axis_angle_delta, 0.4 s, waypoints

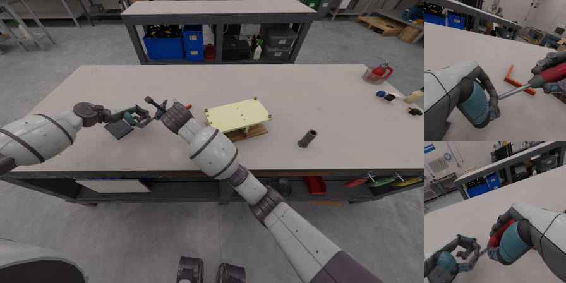R 678 326 134, 13 75 -65, 98 -20 -3, 24, tips 21 35 153, 33 79 155, 9 79 154. L 688 420 44, -4 -75 -66, -100 3 3, 0, tips 24 -49 133, 28 -64 135, 9 -55 80. Base. Head 8 54. Camera 216 10 599, 58 8 -81, 14 -99 0

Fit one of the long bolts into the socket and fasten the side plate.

right position: -0.1 0.2 0.0; rotation: 0.66 0.31 0.68 0.2; gripper: 0.9; thumb: 0.4 2.6 -0.8; index: -0.2 -1.6 -0.5; middle: 0.0 -1.1 -0.5
left position: -0.4 0.1 0.3; rotation: 0.85 -0.50 -0.15 0.1; thumb: 0.2 -0.6 -0.4; index: 0.0 0.4 -0.2; middle: 0.0 0.0 0.1
base: 0.0 0.0 0.0
head: -0.2 0.0
